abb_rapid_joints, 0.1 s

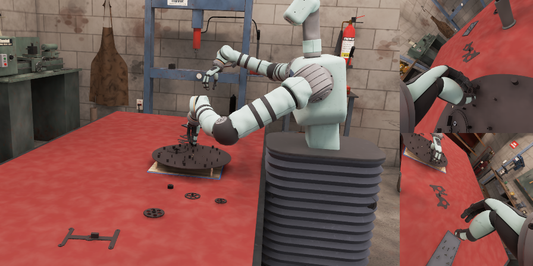R joints 31 81 0 72 137 -100 -21, 489 -527 232, 0 0 -100, 72 70 0, 27, tips 13 20 105, 20 59 106, 5 59 105. L joints 61 27 -55 94 73 -70 30, 491 -50 64, -2 -5 -100, -51 86 -3, 15, tips 13 -27 104, 20 -54 105, 6 -54 105. Torso joints 213. Base. Camera 241 1485 501, 14 -96 -25, -99 -16 5
T_ROB_R: MoveAbsJ [30.7,81.4,-0.4,71.6,136.7,-100.0,-20.8], vmax, fine, tool0;
T_ROB_R: g_MoveTo 26.9;
T_ROB_R: Set_thumb [12.9,19.6,104.8];
T_ROB_R: Set_index [20.3,59.2,105.8];
T_ROB_R: Set_middle [5.3,58.9,105.0];
T_ROB_L: MoveAbsJ [60.5,27.3,-54.7,94.4,72.8,-70.4,29.5], vmax, fine, tool0;
T_ROB_L: g_MoveTo 14.8;
T_ROB_L: Set_thumb [13.0,-26.5,104.3];
T_ROB_L: Set_index [19.8,-53.9,105.3];
T_ROB_L: Set_middle [5.6,-54.0,105.0];
Set_torso [213.0];
Set_base [0.0,0.0,0.0];

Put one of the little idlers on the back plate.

T_ROB_R: MoveAbsJ [30.7,81.3,-0.4,71.6,136.6,-100.0,-20.8], vmax, fine, tool0;
T_ROB_R: g_MoveTo 27.2;
T_ROB_R: Set_thumb [13.1,19.6,104.8];
T_ROB_R: Set_middle [5.3,59.0,105.0];
T_ROB_L: MoveAbsJ [60.3,27.2,-54.8,94.2,72.5,-70.1,29.2], vmax, fine, tool0;
T_ROB_L: g_MoveTo 10.9;
T_ROB_L: Set_thumb [13.0,-28.8,104.1];
T_ROB_L: Set_index [20.3,-52.2,104.6];
T_ROB_L: Set_middle [5.6,-52.7,104.5];
